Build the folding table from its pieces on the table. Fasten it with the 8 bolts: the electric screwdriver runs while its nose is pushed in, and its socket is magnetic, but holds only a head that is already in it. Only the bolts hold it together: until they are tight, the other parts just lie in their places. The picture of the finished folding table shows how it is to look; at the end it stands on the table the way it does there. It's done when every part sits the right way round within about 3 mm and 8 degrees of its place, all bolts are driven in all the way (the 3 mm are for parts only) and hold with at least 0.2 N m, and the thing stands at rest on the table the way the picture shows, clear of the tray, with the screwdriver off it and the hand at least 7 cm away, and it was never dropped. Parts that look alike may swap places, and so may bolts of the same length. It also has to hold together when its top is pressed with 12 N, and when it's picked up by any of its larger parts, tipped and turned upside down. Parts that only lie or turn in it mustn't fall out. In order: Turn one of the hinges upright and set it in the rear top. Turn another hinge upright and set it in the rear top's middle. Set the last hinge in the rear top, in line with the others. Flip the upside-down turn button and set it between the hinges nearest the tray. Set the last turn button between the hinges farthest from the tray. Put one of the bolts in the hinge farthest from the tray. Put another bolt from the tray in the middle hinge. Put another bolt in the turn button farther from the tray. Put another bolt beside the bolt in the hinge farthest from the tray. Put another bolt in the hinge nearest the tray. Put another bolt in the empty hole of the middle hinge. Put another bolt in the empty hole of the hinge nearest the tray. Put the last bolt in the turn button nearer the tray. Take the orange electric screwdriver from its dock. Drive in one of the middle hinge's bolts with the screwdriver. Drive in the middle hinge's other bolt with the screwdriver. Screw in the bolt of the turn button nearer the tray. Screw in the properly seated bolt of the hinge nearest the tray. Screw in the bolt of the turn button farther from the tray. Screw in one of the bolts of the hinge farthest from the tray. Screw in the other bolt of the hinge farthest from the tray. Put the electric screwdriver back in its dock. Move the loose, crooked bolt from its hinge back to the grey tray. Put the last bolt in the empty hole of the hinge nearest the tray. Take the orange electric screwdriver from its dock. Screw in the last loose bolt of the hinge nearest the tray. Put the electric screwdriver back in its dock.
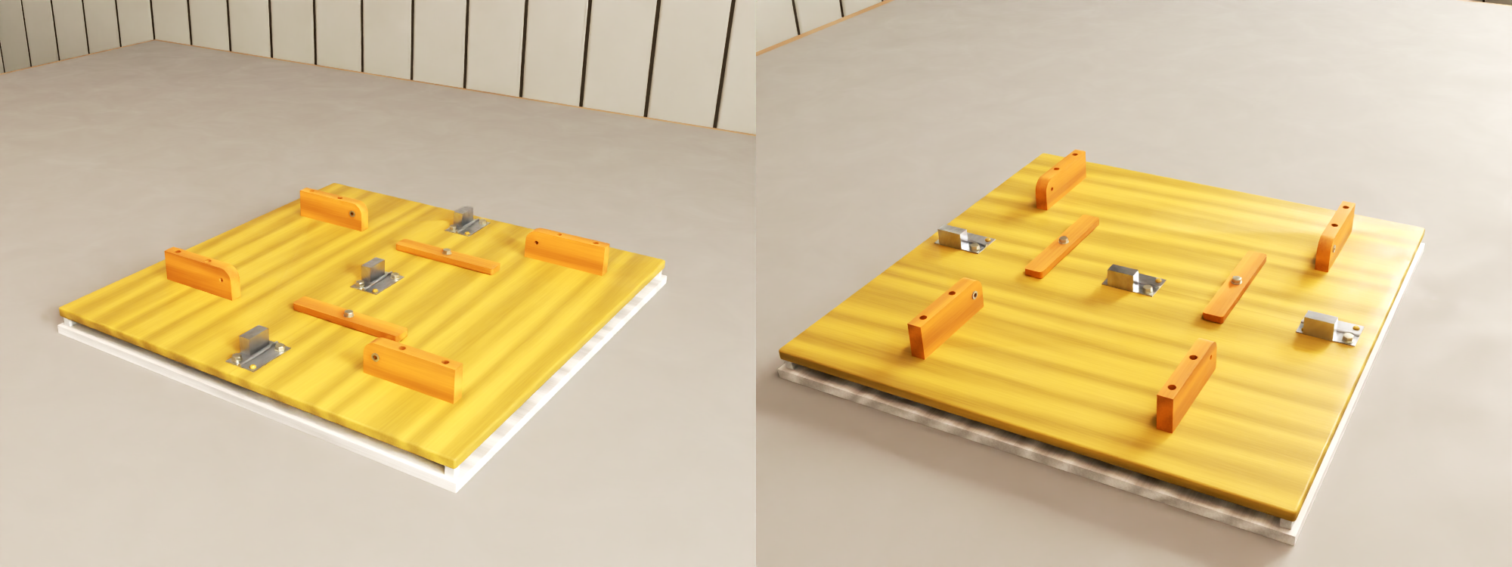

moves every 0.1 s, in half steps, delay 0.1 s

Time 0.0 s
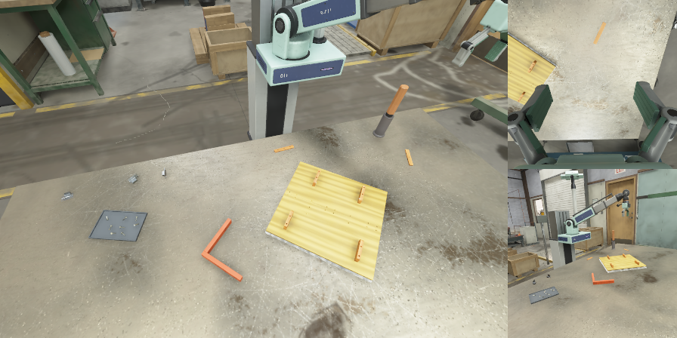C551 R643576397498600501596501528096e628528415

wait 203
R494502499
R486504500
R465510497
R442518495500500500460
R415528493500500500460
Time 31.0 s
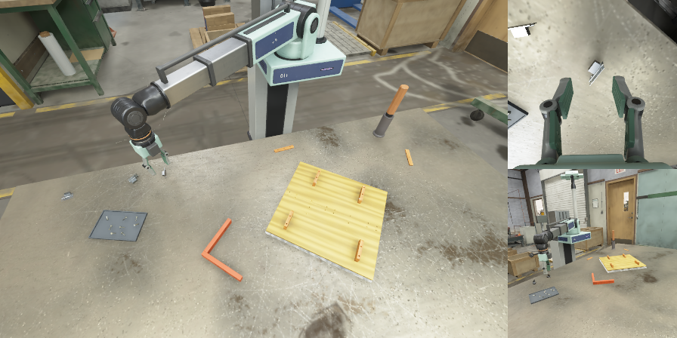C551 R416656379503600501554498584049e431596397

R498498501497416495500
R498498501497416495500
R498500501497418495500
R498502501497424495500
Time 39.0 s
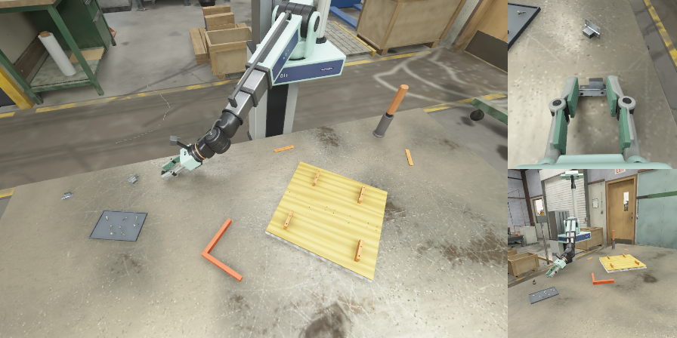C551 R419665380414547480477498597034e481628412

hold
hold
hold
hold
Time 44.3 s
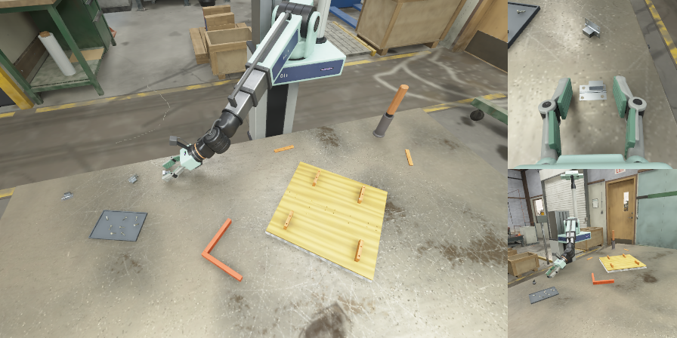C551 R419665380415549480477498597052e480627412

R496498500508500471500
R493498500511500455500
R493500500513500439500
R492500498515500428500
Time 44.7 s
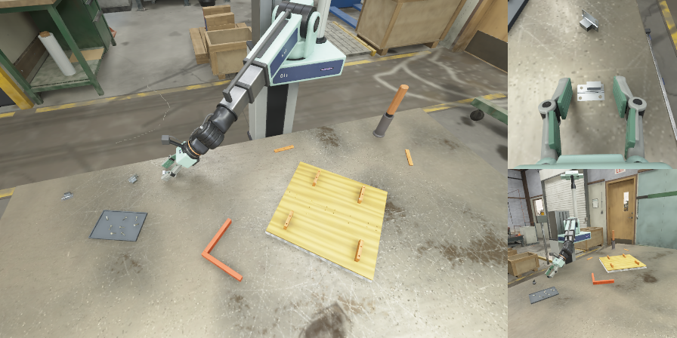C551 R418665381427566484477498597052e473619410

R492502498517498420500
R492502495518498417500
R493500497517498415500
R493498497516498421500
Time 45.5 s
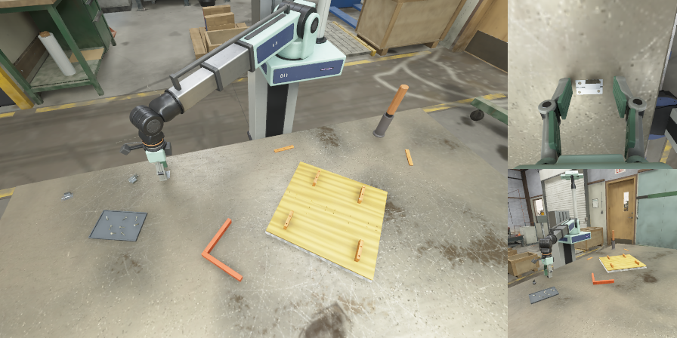C551 R416665381495600498475500597052e436604400

hold
R500500500502500496500
hold
hold
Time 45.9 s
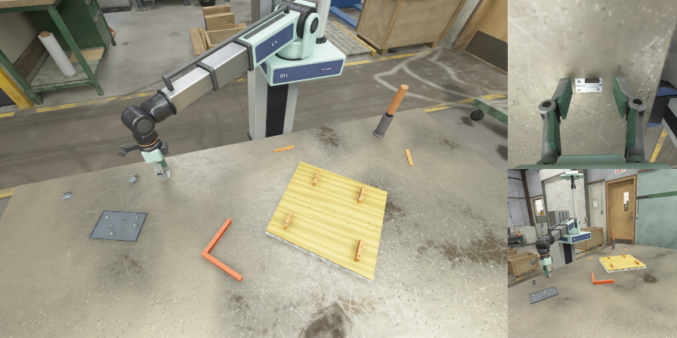C551 R416665381500600499475500597052e433604399

hold
R498500501500500500474
hold
hold
R500500500
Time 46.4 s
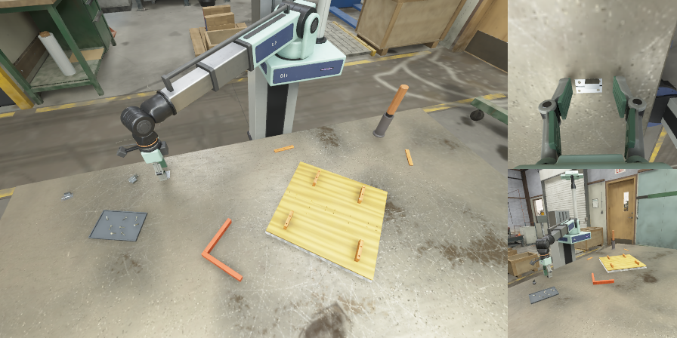C551 R416665381500600500475500597030e433604399

hold
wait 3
R500502500
hold
R500504500
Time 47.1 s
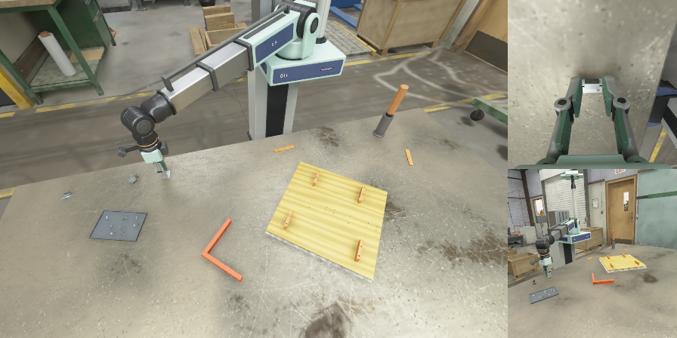C551 R416665381500600500475500597026e433604399

hold
hold
R500502500
R500502500
R500504500
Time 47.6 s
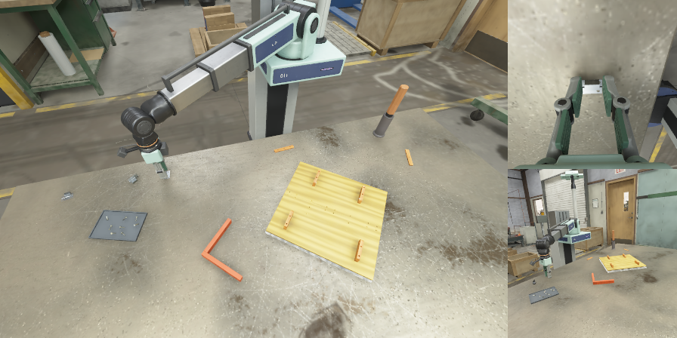C551 R416666381500600500475500597026e433604399

hold
R500504500
hold
R500504500
R500500500
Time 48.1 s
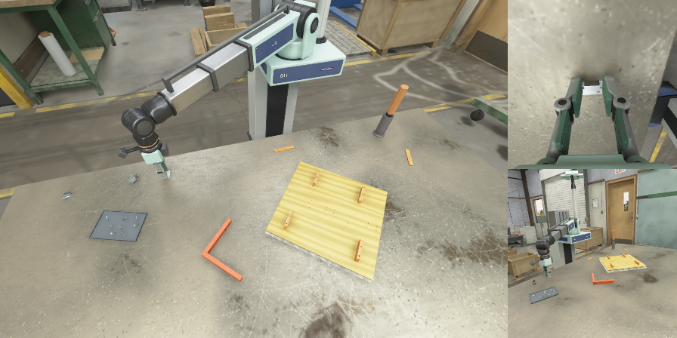C551 R416666381500600500475500597026e433605399

hold
hold
hold
hold
hold
R500500500500500500486
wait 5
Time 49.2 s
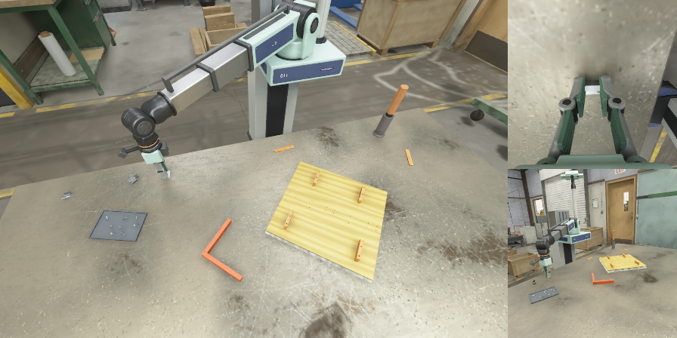C551 R416666381500600499475500597017e433605399

hold
R500500500500500500490
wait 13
R500498500
R500496500
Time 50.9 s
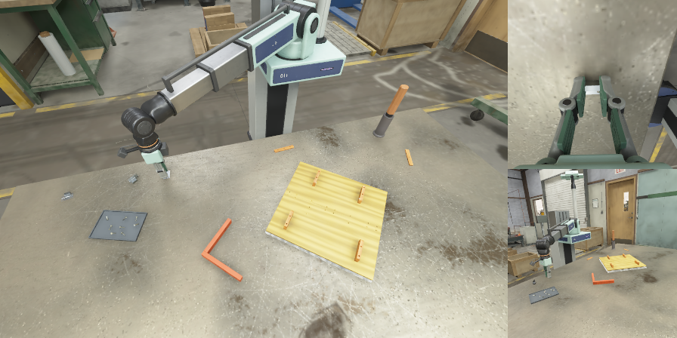C551 R416666381500600499475500597017e433605399

R500488500
R500482500
R508474497500504500500
R518470495500512500500
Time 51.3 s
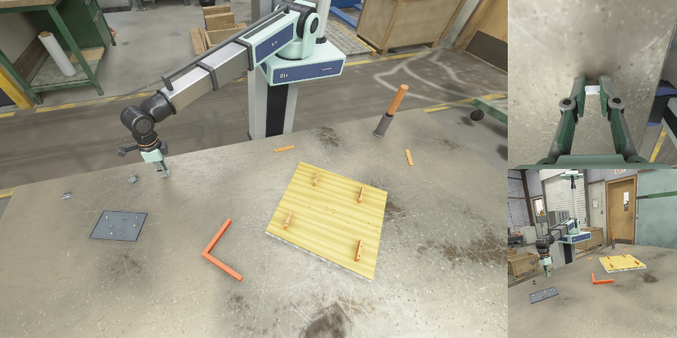C551 R417664381500600499476500597017e433603399

R543466489500524500500
R568468484500538500500
R597472478500552500500
R619478473500564500500
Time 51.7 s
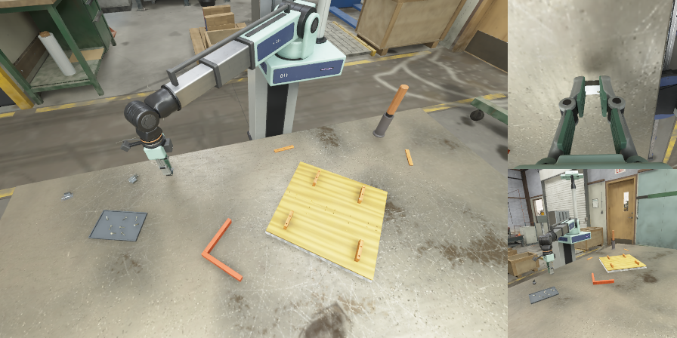C551 R426658378499600500493500600017e442598397

R631480470500572500500
R635482470500576500500
R637484469500578500500
R640486469499578498500
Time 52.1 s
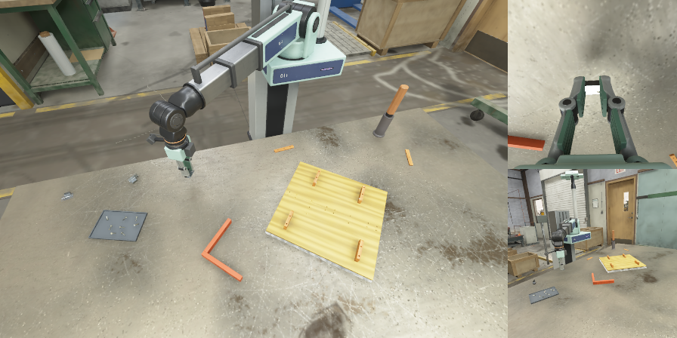C551 R447655373498600500533501594017e461595394

R641488468499578498500
R640490467499578498500
R639490468501578497500
R639492468501578497500
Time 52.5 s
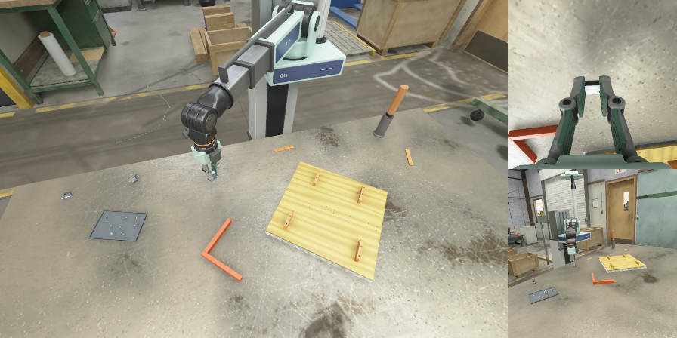C551 R469653367498600500570501572017e481594390

R639492468499578498500
R640494467500578500500
R640496467500578500500
R639496468499578498500
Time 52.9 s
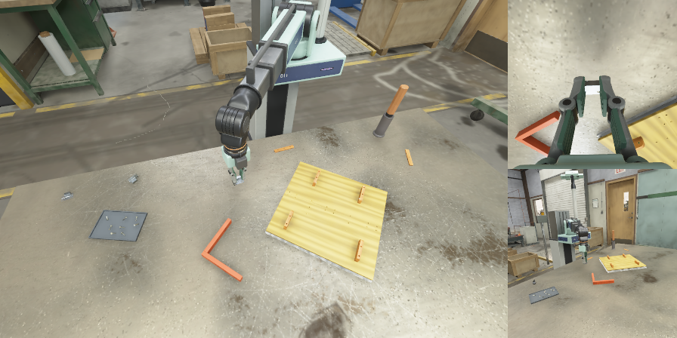C551 R491652362498600501593501536017e500593386

R640498469499578498500
R638498470499578498500
R637502469499578498500
R632506469499576498500
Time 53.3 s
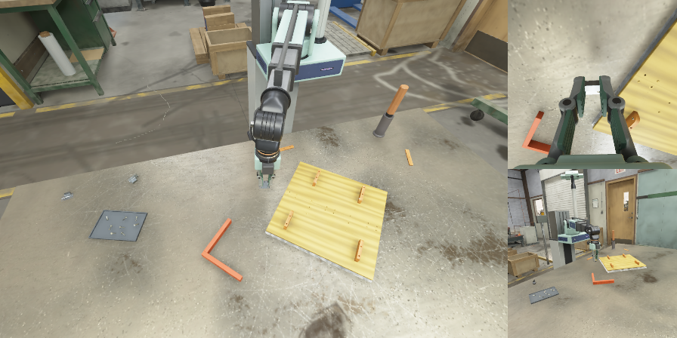C551 R513652357498600501600502493017e519593382

R617512472499568498500
R597520478502556499500
R568526484502538499500
R541530490502524499500
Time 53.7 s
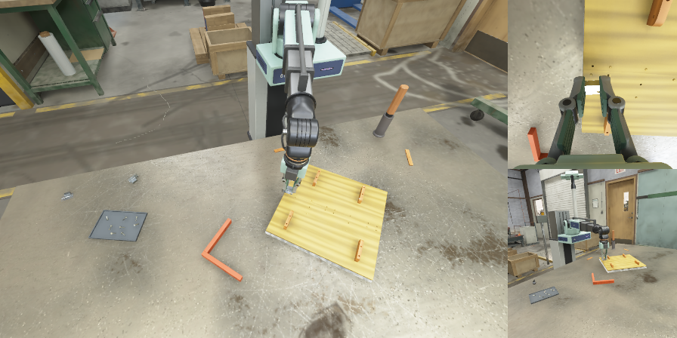C551 R530655353499600502592502461017e533595379

R520526494499512498500
R508520497
R503514501
hold
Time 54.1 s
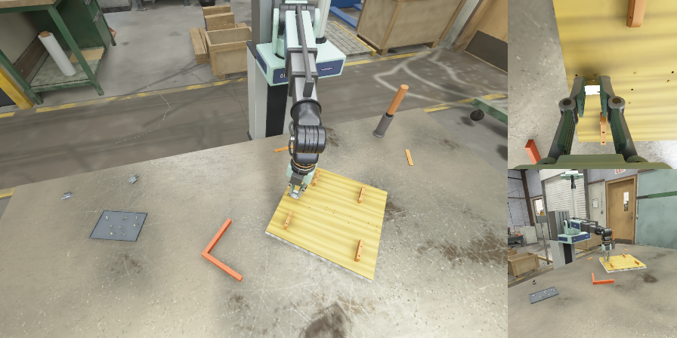C551 R532659353500600501590501456017e535598378

hold
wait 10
R499500503
R498502504
R499502506499500503500
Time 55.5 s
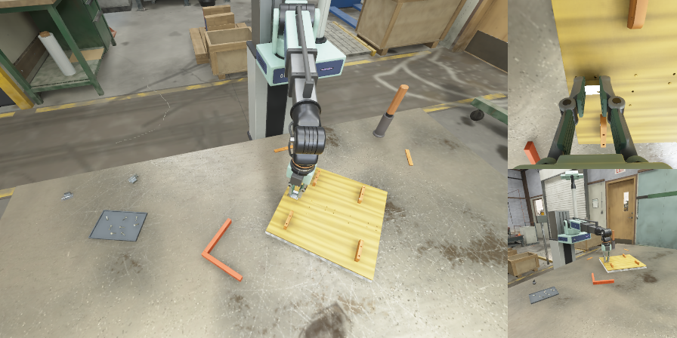C551 R532659353500600501590501456017e534599379

R499502506
R500502507
R500502507500498500500
R499504506500498500500
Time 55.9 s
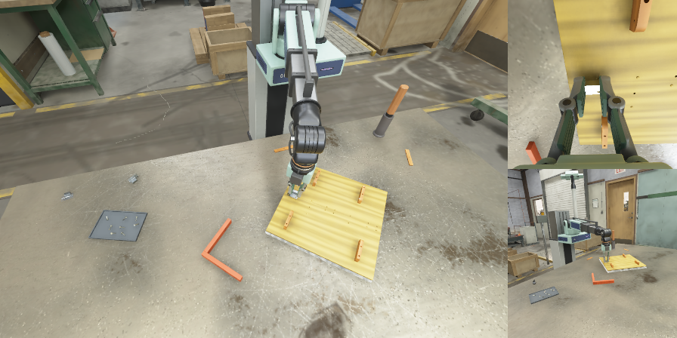C551 R532659354498600501590502456017e535599380

R499506503
R498506501
R500506500
hold
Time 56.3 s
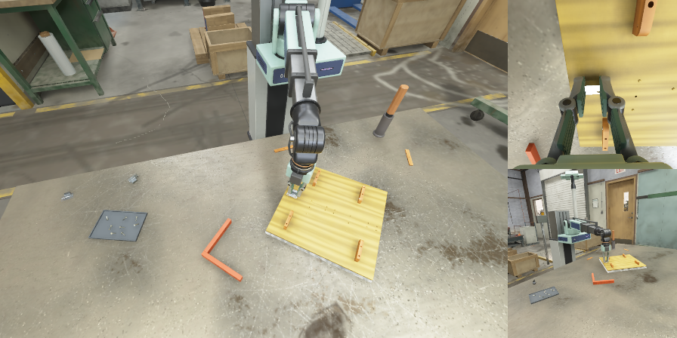C551 R532660355499600501590502457017e535600380

R500504500
hold
R500502500
R500502500
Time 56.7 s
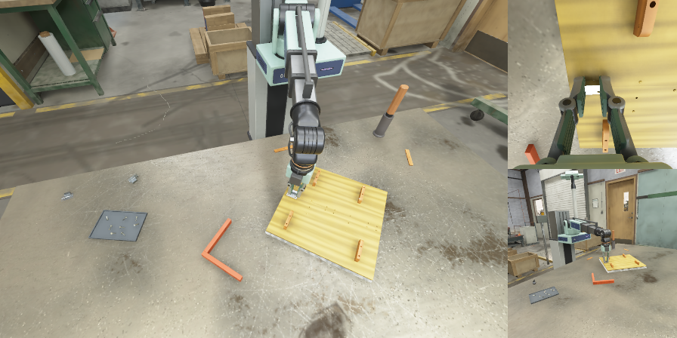C551 R532661355499600501590502457017e535600380

R500502500
R500504500
hold
R500506500
R500500500
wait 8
R500500500500500500515
R500500500500500500510
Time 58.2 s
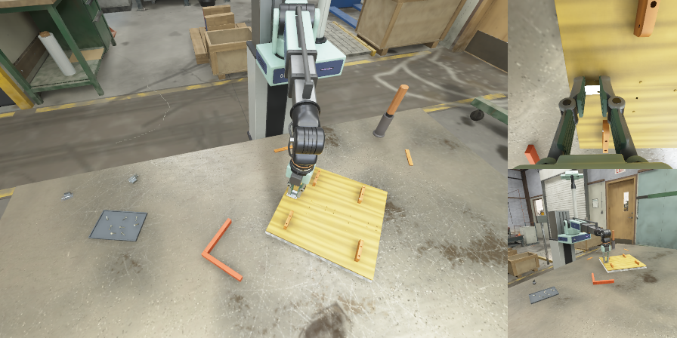C551 R532661355499600501590502457017e535600380

hold
hold
hold
hold
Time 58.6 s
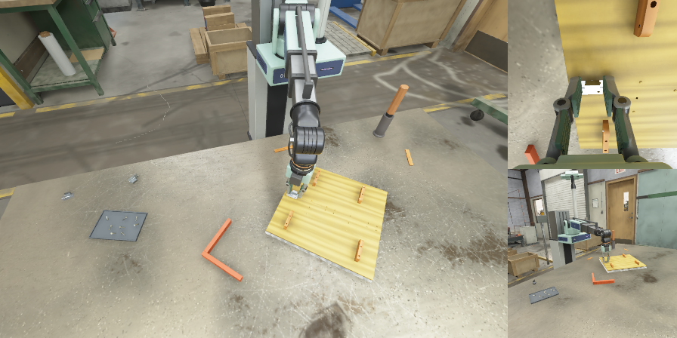C551 R532661355499600501590502457027e535600380

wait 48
R500498500
R500494500
R500488500
R500482500
R491474501
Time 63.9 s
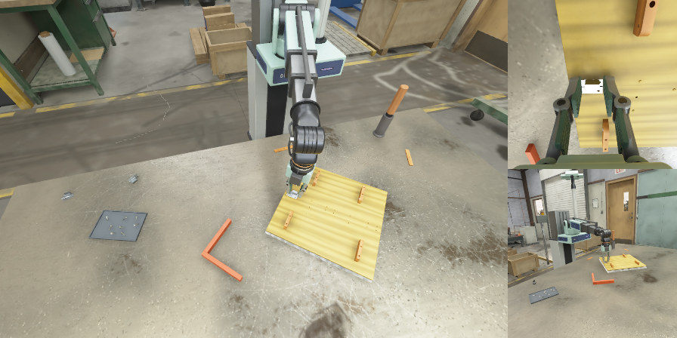C551 R532660354499600501590502457027e535599380

R479468501500500500513
R456464505
R431464507
R402466511
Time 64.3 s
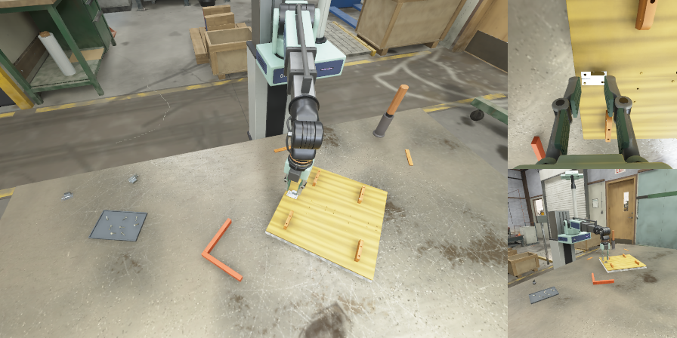C551 R528655355499600501590502457040e530594381

R381470515
R368474516
R362478518
R359482517
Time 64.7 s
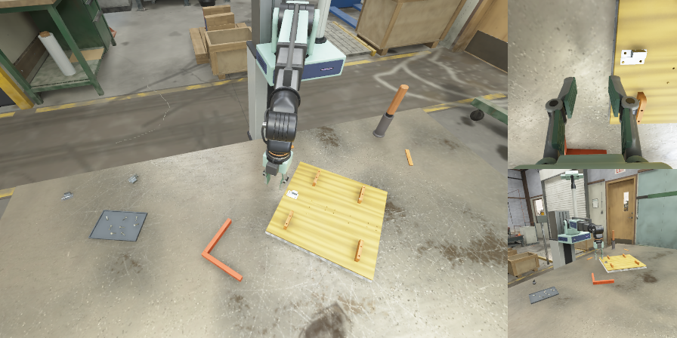C551 R509650357499600501590501457040e513590383

R357486518
R357488518
R357490518
R357490518
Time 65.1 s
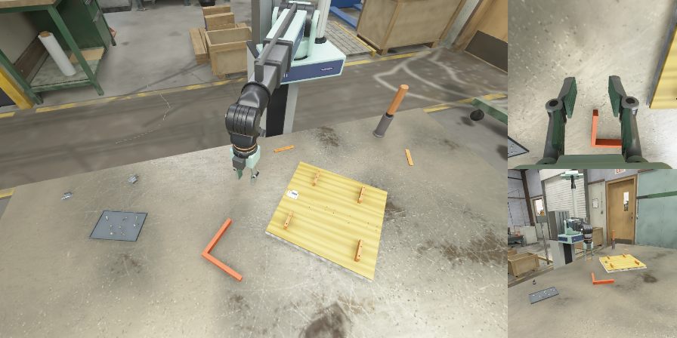C551 R486648360499600501590501457040e493589384

R357490518
R358492520
R358494520
R358498520
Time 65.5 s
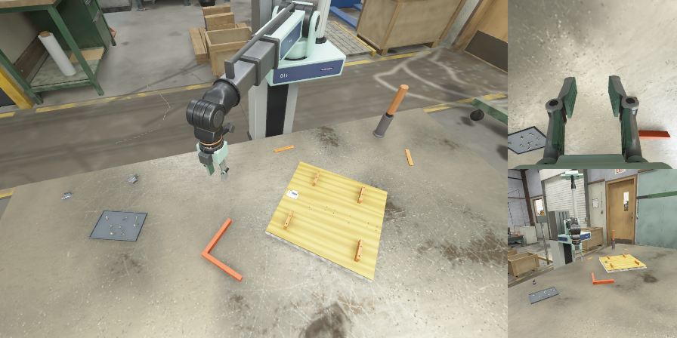C551 R463646363499600501590501457040e474588386

R357500518
R357502518
R355502520
R355504520
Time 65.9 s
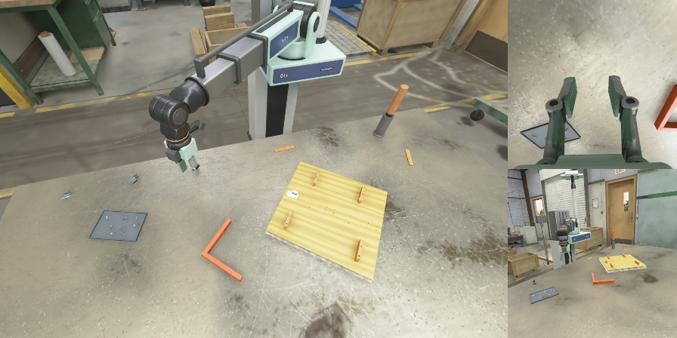C551 R440646366499600501590501457040e453588387

R356504517502500499500
R358508516
R361510516
R363514517
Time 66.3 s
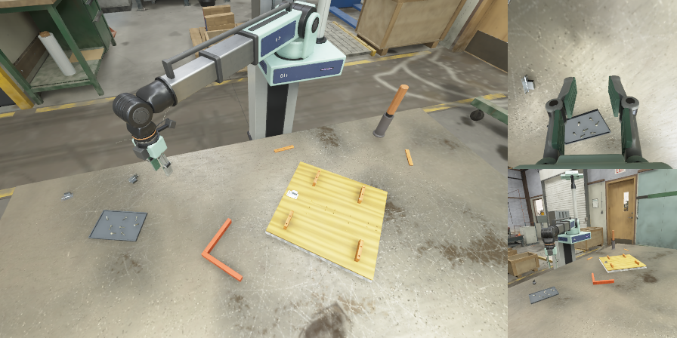C551 R417647369500600502590500457040e432589388

R366518518
R379526516
R399532513
R429534508
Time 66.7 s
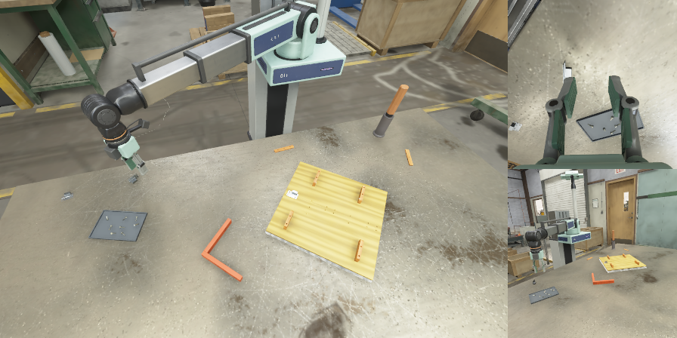C551 R396650372500600502590500457040e414592389

R456534505
R478528502
R491522501
hold
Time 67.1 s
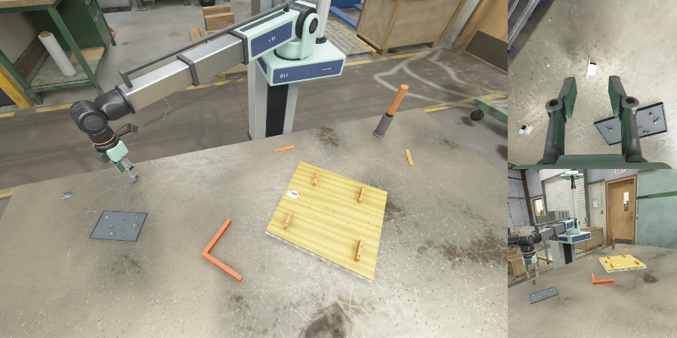C551 R389655372500600502590501457040e408596389

hold
hold
hold
hold
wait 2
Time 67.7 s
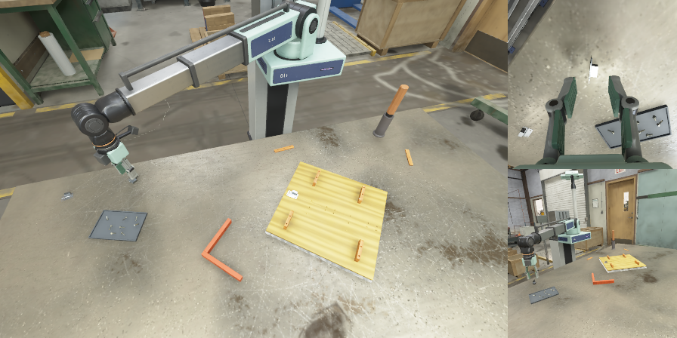C551 R389656372500600502590501457040e408597389

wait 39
R500500500501498502500
R500500500503492505500
R500502500507480510500
R500502500511466514509
R503502501517450515500
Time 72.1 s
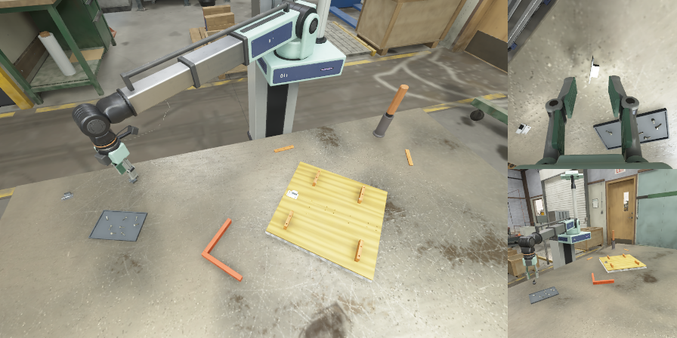C551 R389656372495600504594506465040e411597388

R504502500520436516500
R506504498524428515500
R506504498526422514500
R506504498530422514500
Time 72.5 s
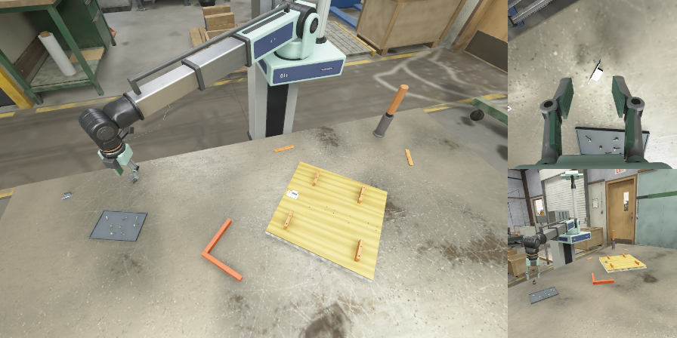C551 R390657372484598513599516503049e417598384

R506504498535424513500
R506502501541428516500
R504502500547432522500
R503500501554440525500
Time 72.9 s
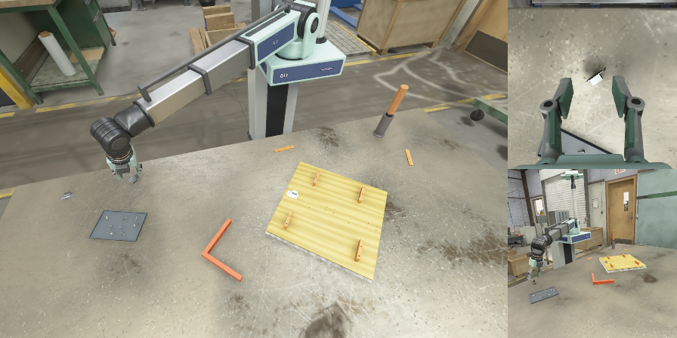C551 R391658372469592523587518546049e425602379

R503500501560448530500
R503500501562456534500
R502498499564460537500
R502500499561468535500
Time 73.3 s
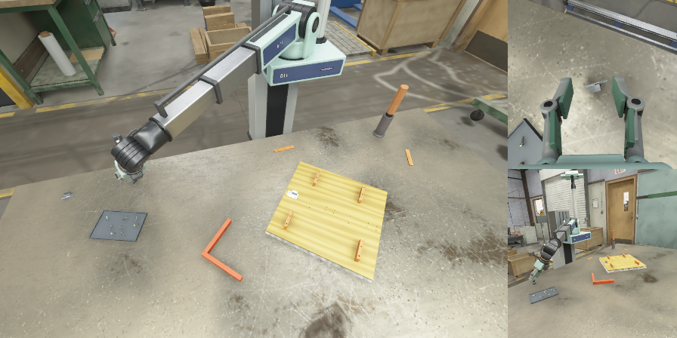C551 R391658373445574540568511573049e437611370

R502502499556476531500
R502506499543484522500
R500510500530490517500
R501510502
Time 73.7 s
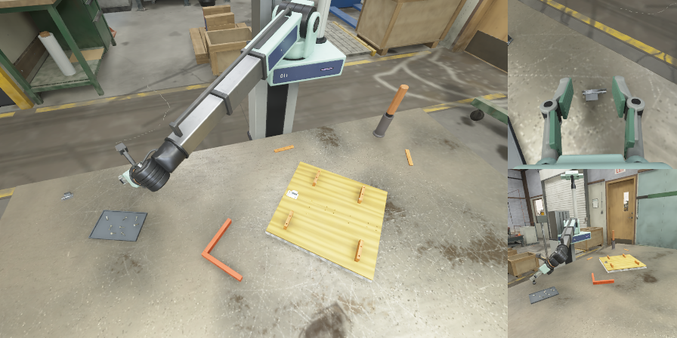C551 R391658373431553550558500581049e444621365

R501510502
hold
R500504500
hold
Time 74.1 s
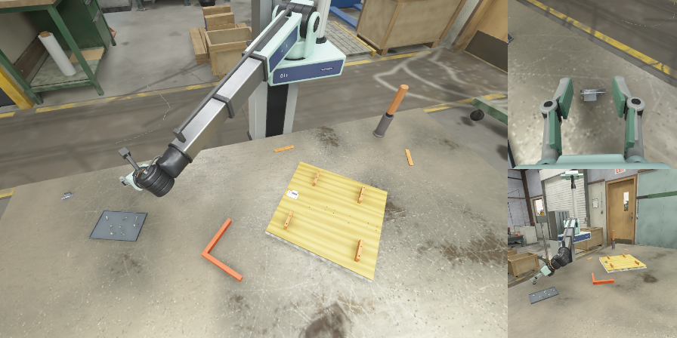C551 R391660373430550551558498582049e445624364

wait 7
R500502500500498500500
R500506500501498502500
R499510503501496502500
R499516503503496501500
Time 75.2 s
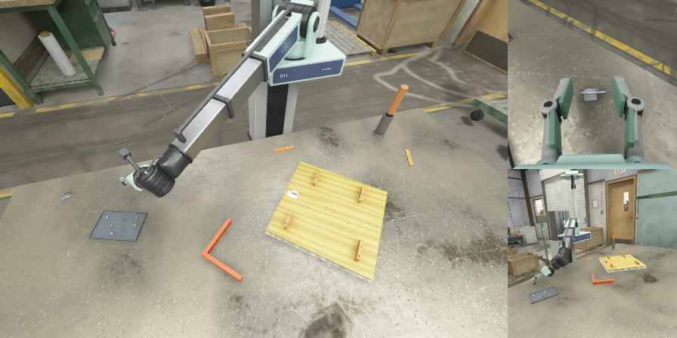C551 R391660373429550550557498582049e446625365

R499520503503496501500
R500522500503496501500
R500520500
R500518500
